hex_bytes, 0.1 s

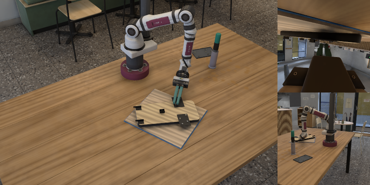R 185 994 1082, -27 34 -90, 96 2 -28, 6. Camera 1045, 0 65 76, 100 0 0

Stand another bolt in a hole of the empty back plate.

80A8087FD800800800FFB
